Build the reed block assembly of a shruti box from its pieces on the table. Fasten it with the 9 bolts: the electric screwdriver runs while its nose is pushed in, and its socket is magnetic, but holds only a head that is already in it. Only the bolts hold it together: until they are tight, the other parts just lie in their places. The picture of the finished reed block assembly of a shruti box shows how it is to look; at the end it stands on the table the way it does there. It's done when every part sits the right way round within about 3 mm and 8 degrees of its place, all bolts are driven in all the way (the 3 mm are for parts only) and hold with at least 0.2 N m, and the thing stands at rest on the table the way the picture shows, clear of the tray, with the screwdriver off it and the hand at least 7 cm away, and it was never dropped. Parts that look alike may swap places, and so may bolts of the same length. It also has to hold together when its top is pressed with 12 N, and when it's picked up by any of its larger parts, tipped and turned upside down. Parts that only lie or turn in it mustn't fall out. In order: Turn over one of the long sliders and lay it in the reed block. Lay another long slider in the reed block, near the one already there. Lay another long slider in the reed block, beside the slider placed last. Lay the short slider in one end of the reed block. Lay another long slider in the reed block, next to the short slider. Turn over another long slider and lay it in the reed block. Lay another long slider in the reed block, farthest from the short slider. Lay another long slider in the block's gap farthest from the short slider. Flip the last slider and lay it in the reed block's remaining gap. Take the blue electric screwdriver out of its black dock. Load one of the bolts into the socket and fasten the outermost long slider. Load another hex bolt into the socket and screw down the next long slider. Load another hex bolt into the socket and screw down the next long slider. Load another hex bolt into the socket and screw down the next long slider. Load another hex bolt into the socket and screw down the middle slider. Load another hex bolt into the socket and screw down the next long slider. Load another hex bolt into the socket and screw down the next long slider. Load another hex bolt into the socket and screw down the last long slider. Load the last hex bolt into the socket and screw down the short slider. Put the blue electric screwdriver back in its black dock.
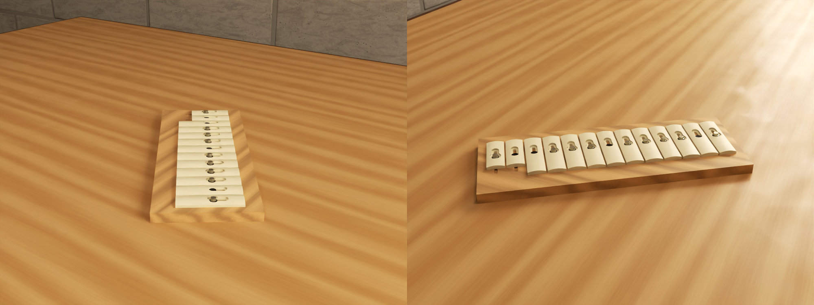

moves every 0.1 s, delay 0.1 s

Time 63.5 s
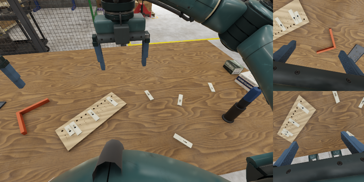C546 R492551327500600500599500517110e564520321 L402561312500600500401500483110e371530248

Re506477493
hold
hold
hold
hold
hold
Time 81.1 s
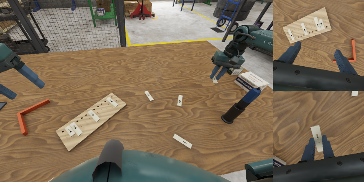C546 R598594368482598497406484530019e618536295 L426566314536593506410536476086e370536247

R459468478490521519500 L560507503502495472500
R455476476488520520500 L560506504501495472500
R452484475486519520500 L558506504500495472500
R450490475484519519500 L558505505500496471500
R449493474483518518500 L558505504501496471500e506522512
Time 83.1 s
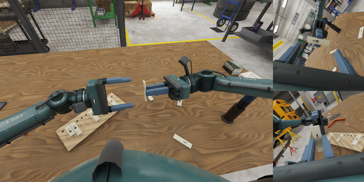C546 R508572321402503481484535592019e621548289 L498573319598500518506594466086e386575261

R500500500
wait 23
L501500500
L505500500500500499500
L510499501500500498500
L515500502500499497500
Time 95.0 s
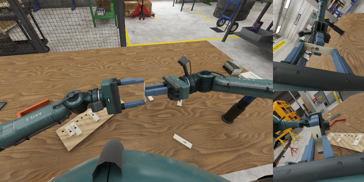C546 R508572321402503481484535592020e621548289 L509572321598497519509594466072e393578267

hold
hold
R503500501 L498500499
R516499503 L492500498
R528497506501500499500 L486502498498500501500
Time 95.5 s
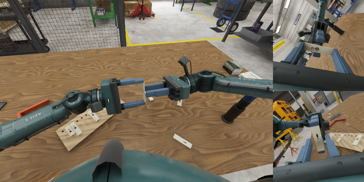C546 R513572322402504481484535592034e622548288 L507573320598497519509594466072e392578266

R531492509504500492500 L484508501488500507500
R526489509505500487500 L485512504480500511500e482455512
R514492505504500490500 L490509504485499509500
hold
R500500501
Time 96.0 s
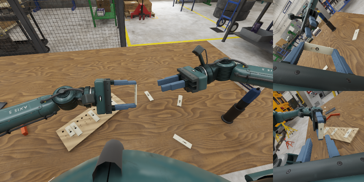C546 R521569324403518482488531594034e626542282 L501577321597512519499585448072e386565268

hold
hold
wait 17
R502500500500500498500 L499501501498500501500
R509499503503499492500 L495506503492499504500
R517498506506498484500 L490511504485497509500
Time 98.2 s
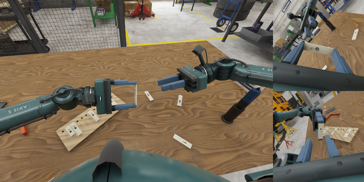C546 R522569325404520482489531594034e627541282 L501577322597514519498584446072e386563269

R526497509509498477500 L486515505478495513500
R533497511511497472500 L483518506474493516500
R537497513512497469500 L481520507473491518500
R538496514511496469500 L480519507473489518500
R538496514510496469500 L480519507474487518500
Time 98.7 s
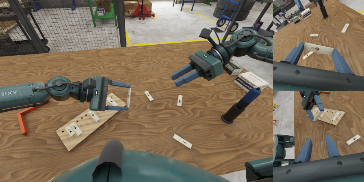C546 R538567330424564486496517599034e627534280 L493586324587546517490552415072e386535276

R538496514510495468500 L479519507475485518500
R539495514509494468500 L479519507476483519500
R539494514508493468500 L479518507478482519500
R540494515508493468500e489482514 L479518507480481519500
R537493514507493470500 L479517506481479519500
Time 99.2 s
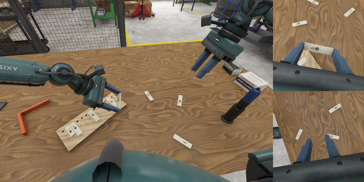C546 R561565339478597496490502600034e623527287 L481597328559580512511506401072e400510283

R527494509504495478500 L478516506483478520500e538471511
R515497504502497487500 L478516506485477520500e533483510
R506499502 L478516506487476520500e530491510
L478516505488475521500e529496511
L478515506491475521500e527500512
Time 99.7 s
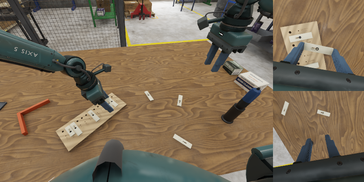C546 R569562342500600500486500599034e621524289 L469605331523597505553492415072e417501289

L479514506493476520500e523505512
L484510504496483514500
L491506502498490508500e507505505
L496502501
Le496505501
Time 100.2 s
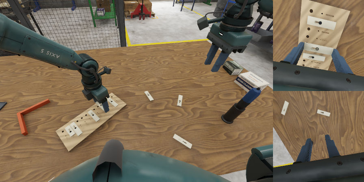C546 R569563341500600500486500599034e621524289 L462610333500600500574500433072e424504293

hold
hold
hold
hold
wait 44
L499503500
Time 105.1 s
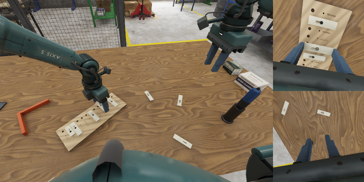C546 R569563341500600500486500599034e621524289 L462610333501600500574500433072e423504293

L499507499e497506502
L498511498e494511503
L498513499500500501500e492515504
L499513499
L500510500e494513503
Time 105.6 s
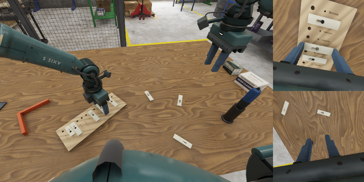C546 R569562341500600500486500599034e621524289 L461616333500600500574500433072e421510294

L500507500
L500506500e494510501
L500504500
L499504499e493507500
L498504498
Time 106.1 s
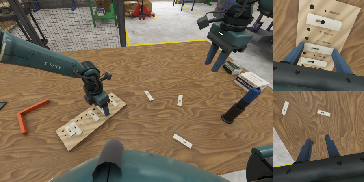C546 R569562342499600500486500599034e620524290 L461617333500600501574500433072e418514295

L498504497e493507500
L498503498
L498504500e495509500
L499502502
L498502502e495508500
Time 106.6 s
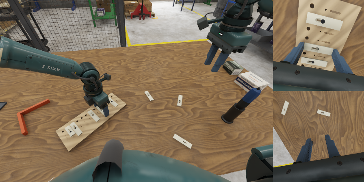C546 R569562341500600500486500599034e621524289 L461617333500600500574500433072e415516294

hold
L499501501
hold
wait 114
L500502500500500500514
L500502500500500500510
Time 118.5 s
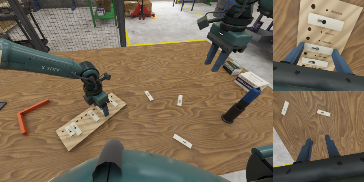C546 R569562341500600500486500599034e621524289 L460617333500600500574500433072e413518294

hold
hold
L500497501e497501499
L500491501e492503497
L494483497500500500504e481503492
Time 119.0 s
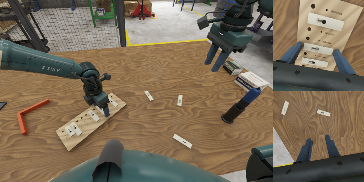C546 R569562341500600500486500599034e621524289 L460616333500600500574500433082e412519294

L480476489500499500500e468499482
L465477483500498500500
L455485479499498499500e457497467
L450492478499498499500e454505462
L448497478500497500500e456513459
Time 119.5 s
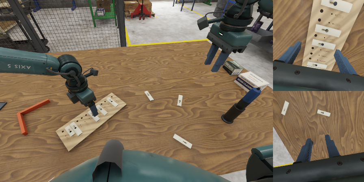C546 R569563341499600500486500599034e621524289 L445607325501600500576499434086e391519279

L448499478500497500500e460516456
L448500477499497500500
L448500477499497500500e469517452
L449500476499497500500
L449500475499497500500
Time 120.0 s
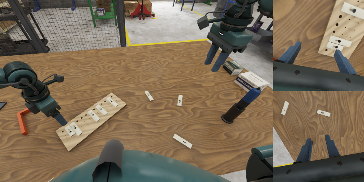C546 R569562341499600500486500599034e621524289 L417606313502600500579499439086e373527253

L450499477500497500500
L450499478500498500500
L450499478499498500500
L449499477499497500500
L449500478499497500500
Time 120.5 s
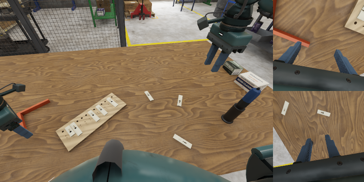C546 R569563341499600500486500599034e621524289 L390606300503600499582497442086e368534229

L450501478499497500500
L449501477499497500500
L449501477500497500500
L449502477500497500500
L449504477499497500500
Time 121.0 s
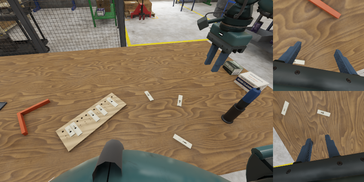C546 R569563341499600500486500599034e621524289 L360606287504600499585496447086e368539214

L450506478499497500500
L457505481
L471503487500499500500
L485502494
L495501498500499501500
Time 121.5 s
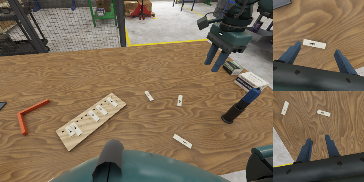C546 R569563341500600500486500599034e621524289 L342608278504600498587495450086e369540212

hold
L500500500
hold
hold
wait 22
L499504500
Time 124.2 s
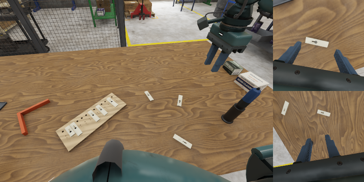C546 R569563341500600500486500599034e621524289 L341608278504600498587496451086e369540211

L498509500
L498514500
L499517501
L500517501500501500500
L499516500
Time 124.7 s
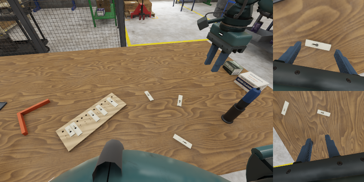C546 R569563341500600500486500599034e621524289 L341616279504600498587496450086e368540214

L499512499
L500508499
L501504500
L500502501
hold
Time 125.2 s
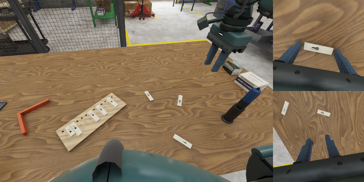C546 R569563341500600500486500599034e621524289 L341620278504600498587496450086e368540215

hold
L500500500500500500483
hold
hold
hold
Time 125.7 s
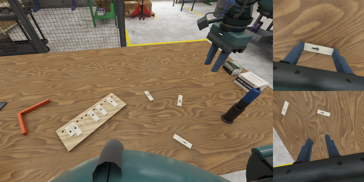C546 R569563341500600500486500599034e621524289 L341620279504600498587496450072e368540215

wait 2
L500500500500500500496
L500497500
L501493500
L501487500
L500482500
L500484500
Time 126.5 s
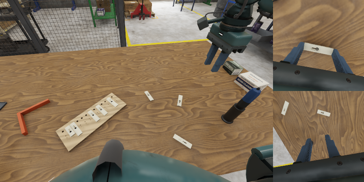C546 R569563341500600500486500599034e621524289 L341615279504600499587496450072e368540213

L500491500
L500496500
hold
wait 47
L501500501
L509497504
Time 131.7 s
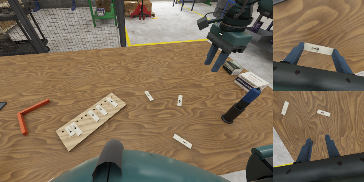C546 R569563341500600500486500599034e621524289 L341612279504600498587496450072e369540213

L519493508500501500500
L531489512500502500500
L540487515500503500500
L545489517500503500500
L547492518501503500500
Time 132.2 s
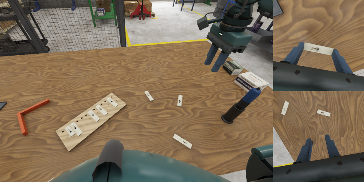C546 R569563341500600500486500599034e621524289 L358607285503600498585497447072e368539213

L548496518
L548499518500502500500
L548500518500503500500
L548500518500503500500
L548500518501503500500e500491529
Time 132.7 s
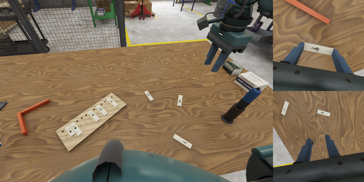C546 R569563341500600500486500599034e621524289 L381606294502600499582498443072e367537223

L548499518501503500500
L548499518500503500500
L547500518500503500500e505492539
Re499503500 L547500519501502500500
L547501520501502500500e512491544
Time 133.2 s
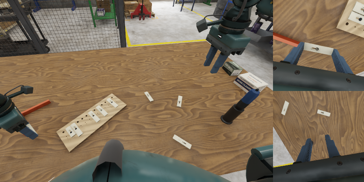C546 R569565341500600500486500599034e621525289 L406608304501600499579498439072e369536243

L547501520500503500500
L547498520501503500500
L547502517501503500500
L547502517501503500500e524495542
L547505517500503500500
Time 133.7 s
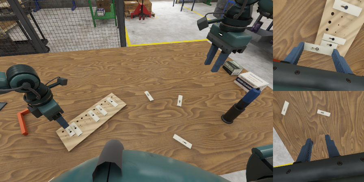C546 R569563341500600500486500599034e621524289 L432607314501600500576500435072e380530267

L546508519
L536508515500502500500
L521505509
L509502503
L502501500
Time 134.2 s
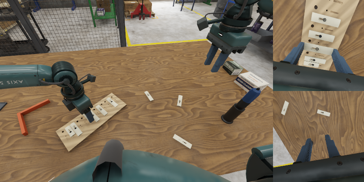C546 R569563341500600500486500599034e621524289 L450610321500600500574500433072e391532281

hold
hold
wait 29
L500501500
L500504499
L501508498
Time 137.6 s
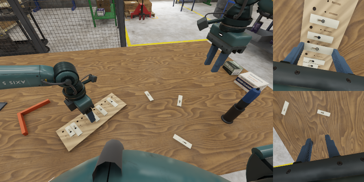C546 R569563341500600500486500599034e621524289 L450610321500600500574500433072e391532281

L501512498
L500515499
L500513499
L500508499
L500505499
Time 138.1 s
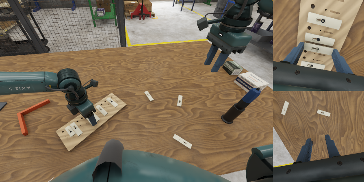C546 R569563341500600500486500599034e621524289 L450616320500600500574500433072e391535282

L500505500
L501503501
L501503502
L501503502
L501503503
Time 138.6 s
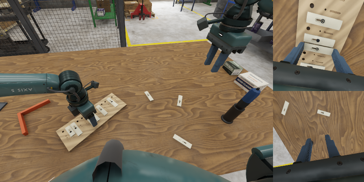C546 R569563342500600500486500599034e621524289 L450617320500600499574500433072e391536282

L499503502
L498502502
L497502502
hold
hold
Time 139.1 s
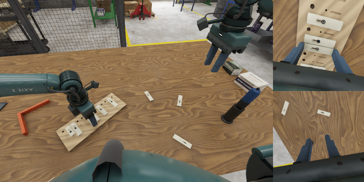C546 R569563341500600500486500599034e621524289 L450618321500600500574500433072e391536282

hold
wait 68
L499502501500500500514
L499502501500500500510
hold
L499501500
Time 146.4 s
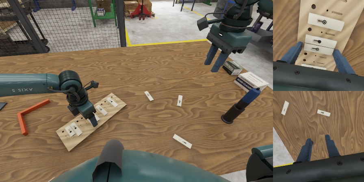C546 R569563341500600500486500599034e621524289 L449618321500600500574500433082e391536282

hold
L499496500
L498489500500500500505e498491498
Re500501501 L487479502500497500500
L471474503500492500500
L455479503500489500500
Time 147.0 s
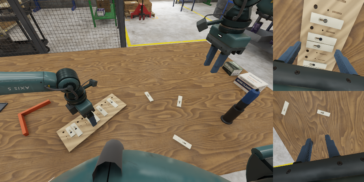C546 R569564341500600500486500599034e621525289 L445613321500600500576500435087e387532278

L446486503500487501500
L444493503500486501500
L444496503500486501500e483498472
L444499504500486501500
L445500505500485501500
